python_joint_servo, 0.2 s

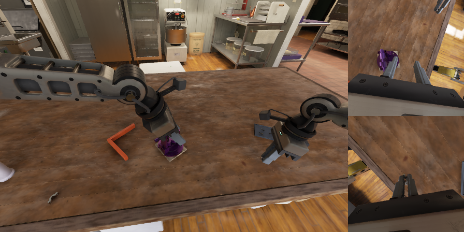R joints 76 85 -90 115 -87 72 -34, 345 -349 65, 0 21 -98, 88 -46 -10, 10. L joints 102 23 -104 108 -86 49 4, 403 -59 161, 11 -48 -87, -99 -17 -4, 44. Torso joints 349. Base. Camera 124 -11 471, 76 -10 -65, -13 -99 0
right.servo_j([1.323, 1.490, -1.568, 2.011, -1.510, 1.255, -0.592])
right.gripper.move(0.010)
left.servo_j([1.784, 0.396, -1.807, 1.888, -1.502, 0.851, 0.074])
left.gripper.move(0.044)
torso.move(0.349)
base.move(0.000, 0.000, 0.000)

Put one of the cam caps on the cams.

right.servo_j([1.328, 1.451, -1.570, 2.028, -1.455, 1.219, -0.815])
right.gripper.move(0.000)
left.servo_j([1.668, 0.525, -1.749, 1.955, -1.448, 0.719, -0.147])
left.gripper.move(0.045)
torso.move(0.355)
